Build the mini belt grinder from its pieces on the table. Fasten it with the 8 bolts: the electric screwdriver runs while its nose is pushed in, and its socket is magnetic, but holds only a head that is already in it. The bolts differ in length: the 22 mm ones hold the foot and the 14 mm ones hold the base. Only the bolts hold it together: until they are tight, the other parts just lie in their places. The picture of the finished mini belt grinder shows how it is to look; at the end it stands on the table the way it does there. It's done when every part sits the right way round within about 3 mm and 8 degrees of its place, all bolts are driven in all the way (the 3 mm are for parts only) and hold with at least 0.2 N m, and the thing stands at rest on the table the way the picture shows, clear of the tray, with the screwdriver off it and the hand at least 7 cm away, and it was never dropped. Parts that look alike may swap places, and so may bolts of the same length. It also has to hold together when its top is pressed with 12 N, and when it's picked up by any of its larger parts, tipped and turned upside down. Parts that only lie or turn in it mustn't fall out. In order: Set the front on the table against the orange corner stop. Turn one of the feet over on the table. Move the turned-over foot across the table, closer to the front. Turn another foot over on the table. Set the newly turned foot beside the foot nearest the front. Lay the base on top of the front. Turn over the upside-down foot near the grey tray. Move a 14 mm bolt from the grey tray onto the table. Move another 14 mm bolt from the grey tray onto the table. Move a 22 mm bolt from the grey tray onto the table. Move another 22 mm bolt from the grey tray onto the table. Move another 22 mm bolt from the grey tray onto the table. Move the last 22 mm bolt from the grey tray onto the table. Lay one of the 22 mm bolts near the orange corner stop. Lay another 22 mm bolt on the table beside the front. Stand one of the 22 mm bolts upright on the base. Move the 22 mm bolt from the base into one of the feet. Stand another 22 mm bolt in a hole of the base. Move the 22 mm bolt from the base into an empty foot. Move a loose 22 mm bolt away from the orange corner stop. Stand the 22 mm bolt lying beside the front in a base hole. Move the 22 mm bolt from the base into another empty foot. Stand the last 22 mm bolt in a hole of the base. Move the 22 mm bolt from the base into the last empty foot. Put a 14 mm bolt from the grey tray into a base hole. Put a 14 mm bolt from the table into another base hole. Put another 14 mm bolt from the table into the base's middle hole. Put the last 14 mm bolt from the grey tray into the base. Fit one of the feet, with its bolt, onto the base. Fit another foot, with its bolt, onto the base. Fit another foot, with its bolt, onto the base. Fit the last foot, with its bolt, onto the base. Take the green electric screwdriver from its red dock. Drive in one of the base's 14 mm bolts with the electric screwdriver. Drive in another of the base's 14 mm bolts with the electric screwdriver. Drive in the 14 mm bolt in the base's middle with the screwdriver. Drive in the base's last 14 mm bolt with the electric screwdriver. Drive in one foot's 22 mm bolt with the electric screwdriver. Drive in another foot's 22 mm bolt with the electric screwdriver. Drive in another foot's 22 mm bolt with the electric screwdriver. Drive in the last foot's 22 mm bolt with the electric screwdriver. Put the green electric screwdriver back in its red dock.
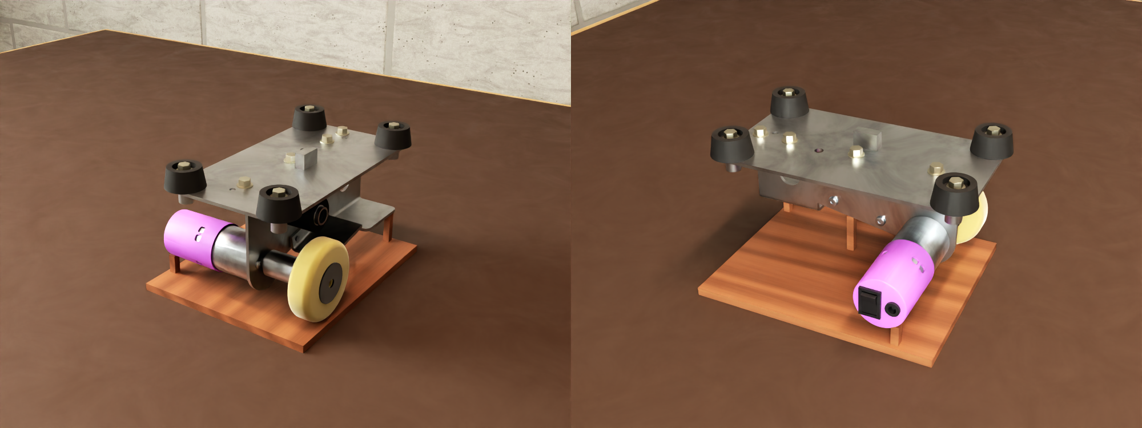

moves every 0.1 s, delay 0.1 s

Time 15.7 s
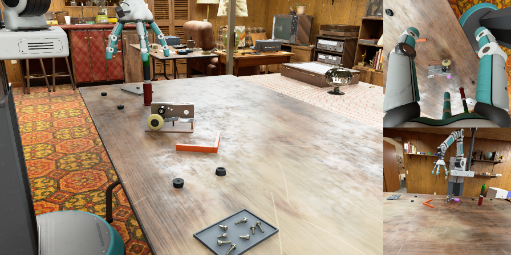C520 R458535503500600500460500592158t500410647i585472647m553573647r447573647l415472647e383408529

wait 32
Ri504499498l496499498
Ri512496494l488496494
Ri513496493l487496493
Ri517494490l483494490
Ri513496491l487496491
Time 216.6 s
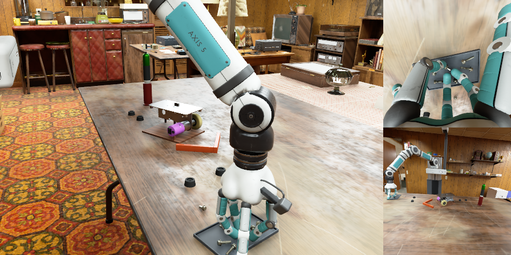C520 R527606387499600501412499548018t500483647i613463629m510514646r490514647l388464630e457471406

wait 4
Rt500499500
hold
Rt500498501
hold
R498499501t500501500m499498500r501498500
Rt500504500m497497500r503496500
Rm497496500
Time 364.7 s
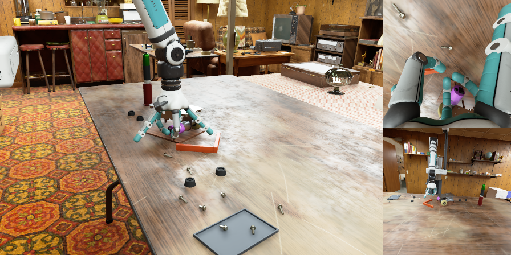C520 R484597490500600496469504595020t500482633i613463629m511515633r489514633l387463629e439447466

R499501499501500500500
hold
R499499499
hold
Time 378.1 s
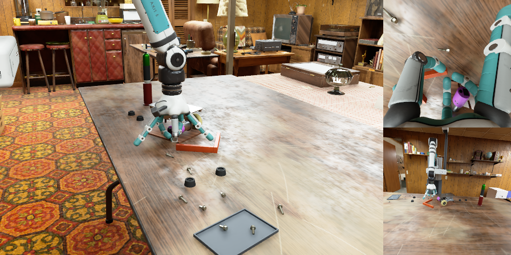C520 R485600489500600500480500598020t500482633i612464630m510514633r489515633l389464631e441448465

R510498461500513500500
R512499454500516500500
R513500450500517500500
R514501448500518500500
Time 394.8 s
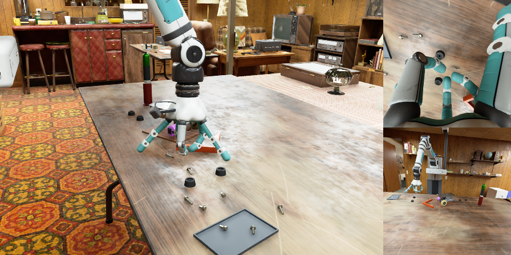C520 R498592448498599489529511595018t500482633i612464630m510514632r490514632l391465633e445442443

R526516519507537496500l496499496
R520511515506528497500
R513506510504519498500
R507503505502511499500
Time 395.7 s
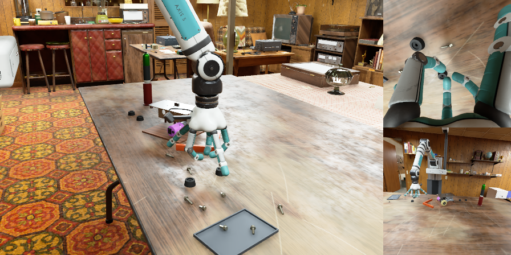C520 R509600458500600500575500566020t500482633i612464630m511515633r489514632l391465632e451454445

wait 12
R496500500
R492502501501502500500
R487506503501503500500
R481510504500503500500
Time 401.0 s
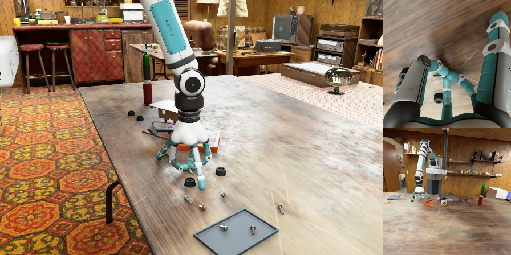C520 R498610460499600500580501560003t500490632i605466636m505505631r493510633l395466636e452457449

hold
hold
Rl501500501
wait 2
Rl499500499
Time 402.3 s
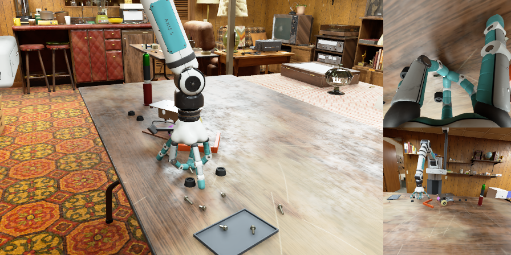C520 R498609460500600500580500560003t500490632i602467638m505505631r493510633l399467639e452456448

Rl503501502
R499500500l505501503
hold
Rl504501502
hold
Rl504501502
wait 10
Rr504496496
hold
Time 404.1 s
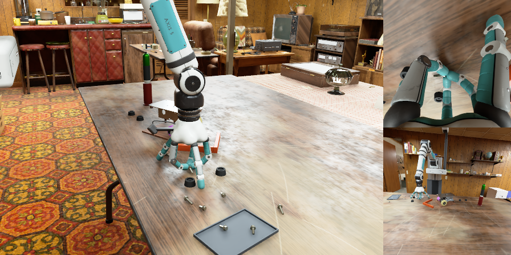C520 R498609460500600500580501560003t500490632i602467639m505505631r493510633l401468639e452456449

hold
Rm498500499r502497498
hold
hold
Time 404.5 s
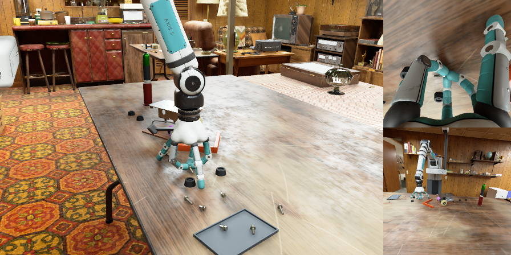C520 R498609460500600500580501560003t500490632i602467639m505505631r493510632l401468639e452456449

hold
hold
hold
Rt500501500
hold
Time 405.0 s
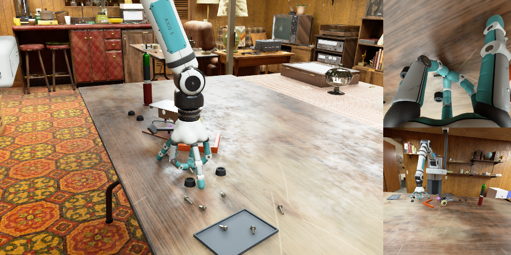C520 R498609460500600500580501560003t500490632i602467639m505505631r493510633l401468639e452456449

Rt500502499
hold
hold
hold
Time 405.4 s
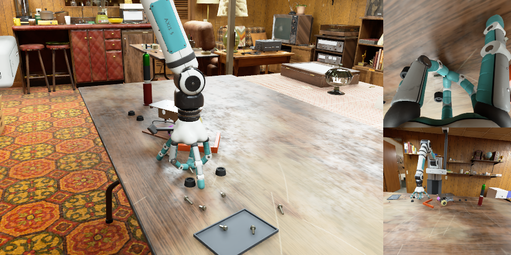C520 R498609460500600500580501560003t500490633i602467639m505505631r493510633l401468639e452456449

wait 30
R499498499
R499493500
R499486501500497500500l502501502
R498480506498488500500
R495477511496478500500i500500499l499500500
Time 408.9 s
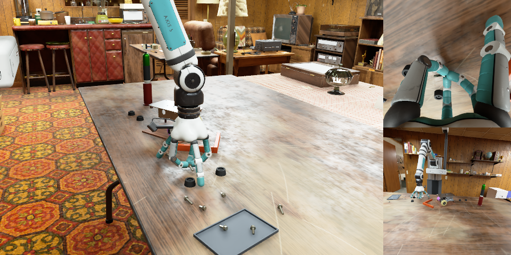C520 R498607461500600500579501561003t500490633i601467639m505505631r493510633l403469641e451454449

R493473516494470501500i501500499
R492469518492466501500i499500500
R491467518490464501500t500501499i497501502
R490467518490463501500i497501502
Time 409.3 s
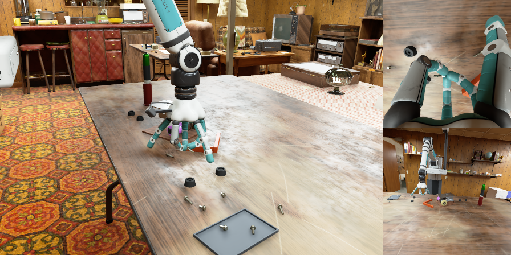C520 R495595467501600491548507588003t500490633i601467639m505505631r493510633l403469641e444446454

R490468518489463502500t500502499r502497498l499500499
R490468518488464502500
R490468517488465501500
R490467516487465501500r503497498
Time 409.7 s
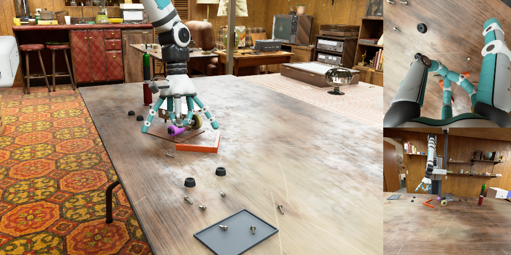C520 R491582474508597477495523597003t500490633i598468641m505505631r493510633l402469641e434437461

R490468516486465501500
R490470516485465500500
R489472516485465500500
R489475518484466500500r502497498
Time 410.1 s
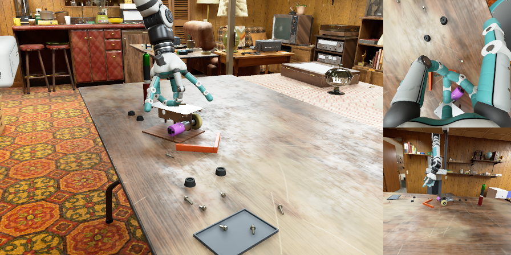C520 R487568481523591466448541575003t500491633i598468641m505505631r493510633l402468640e423430465

R488478520482467500500m498500500
R488482522481467500500
R487487525481468501500
R486492527481468501500
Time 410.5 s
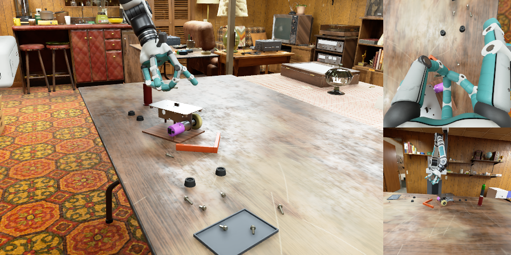C520 R483558490542581460421555528003t500491633i598468641m505505632r493510633l402468640e414427470

R485497528480468500500t500502498r503497498
R484500528479469499500
R505499488507511500500
hold
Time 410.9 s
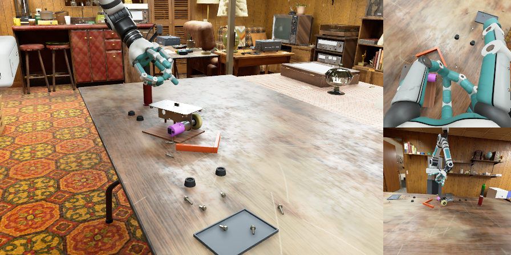C520 R478556501559571461419555479001t500492632i598468641m505504631r493509633l402468640e407429478

hold
Rr502498498
hold
hold
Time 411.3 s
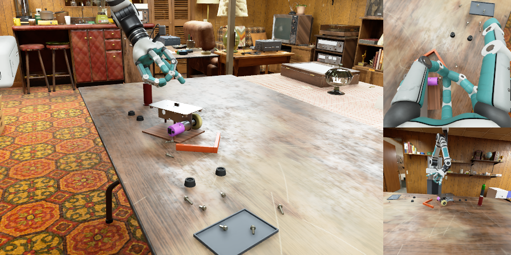C520 R480556497552575460417556496001t500492632i598468641m505504631r493508633l402469640e410427474

hold
hold
hold
R499499499
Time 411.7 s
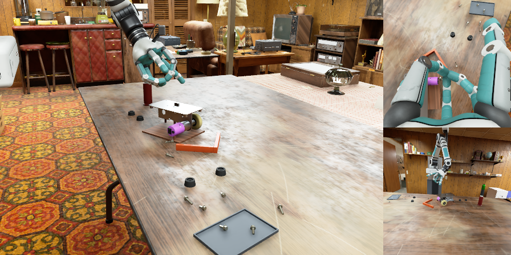C520 R480556497552575460417556497001t500492632i598468641m505504631r493508633l402469640e410427474

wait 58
R501501496501502500500t500501499i502499499m499501499r502499498l499499499
R503503491503506501500t500496500i507498495m502505500r500502499l493497495
R506507484505511503500t500492501i512496491m505509501r497505500l489496492
R509512477508516504500t500491501i511496491m505509502r497506500l489496492
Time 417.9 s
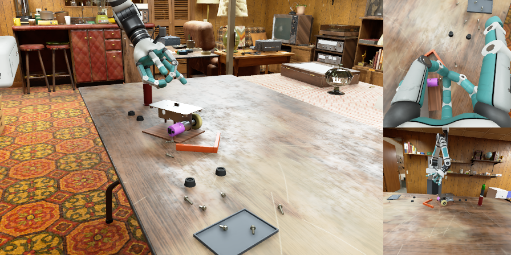C520 R481557494549577459417555503005t500490631i602467638m506506631r493510633l398467638e411427473

R512517469510522504500i509497492r497504500l491497493
R514519461512527504500
R515521458514530504500
R516522457514532503500i501500499
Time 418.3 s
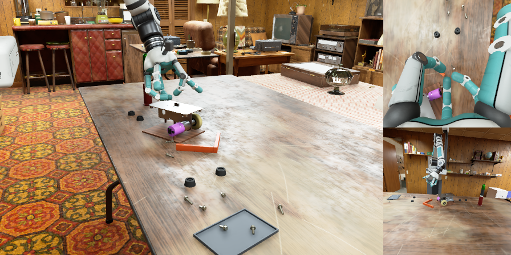C520 R486565481529586458421546540019t500482633i612463629m510514633r490514633l388464630e419430469

R516523457513532502500
R517523458513532501500
R516523457513532500500
R516523456513532499500
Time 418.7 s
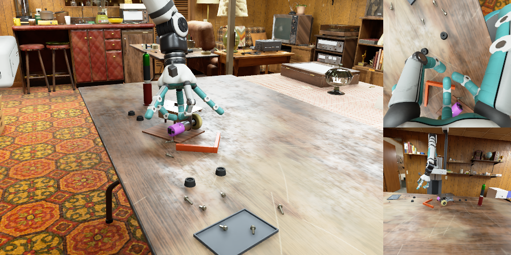C520 R493576463508594467450532580019t500482632i613463629m510514633r489514633l388464630e432434459

R516523455512532498500
R515522454511533498500
R514522455511532497500
R514523458511532496500
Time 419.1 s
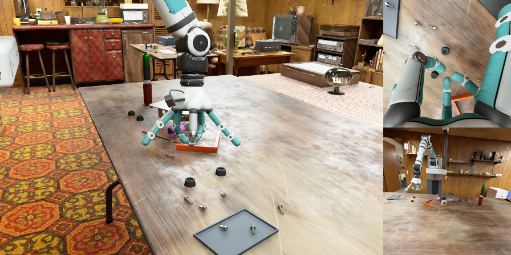C520 R500586445497599483495516599019t500482632i613463629m510514633r489514633l388464630e443441445

R513522462509530496500
R511520465507526497500
R508515471506520497500
R505511479504514497500
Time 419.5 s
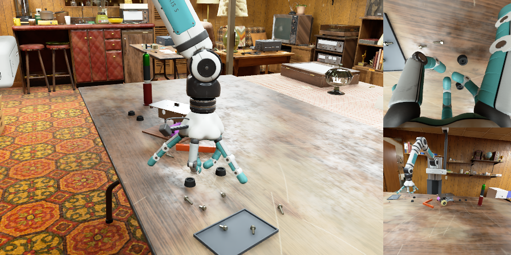C520 R506596430498600497537503593019t500482632i613463629m510514633r489514633l388464630e450448431

R503506488502508498500
R501503496
hold
R499499500
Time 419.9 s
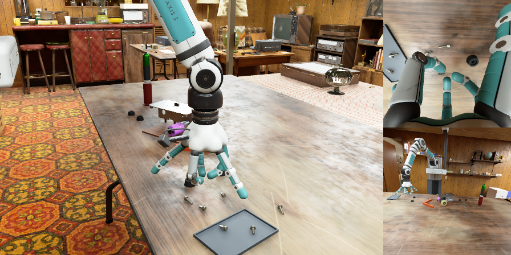C520 R507599425500600501546500589019t500482632i613463629m510514633r489514633l388464630e452451426

hold
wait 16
R496501499
R491504497
R485508495500501500500
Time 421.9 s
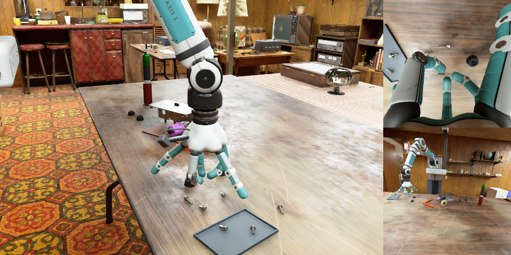C520 R507599425500600500546500589019t500482632i613463629m510514633r489514633l388464630e451451426

R481511494
R479513493500501500500
R479514493500501499500
R483514494
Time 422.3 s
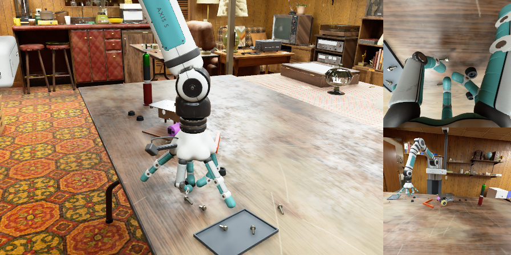C520 R500604423500600500547500588019t500482632i613463629m510514633r489514633l388464630e452451425

R490513497500501500500
R496511499
R499507500
R500503500
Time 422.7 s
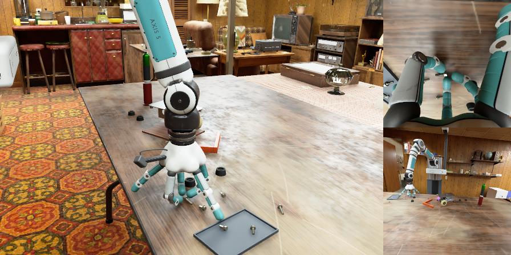C520 R495610421500600500548500588019t500482632i613463629m510514633r489514633l388464630e453454424

Rl501501501
hold
hold
Rl502501501
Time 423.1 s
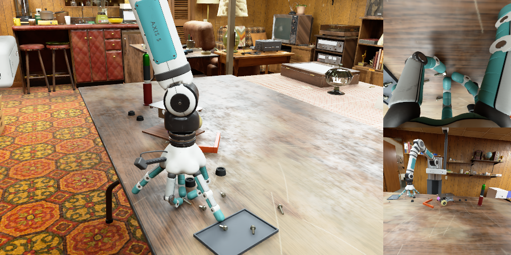C520 R495610421501600500548500588019t500482632i613463629m510514633r489514633l388463630e454454424

hold
Rl502501501
Rl502501501
R498500500l502501501
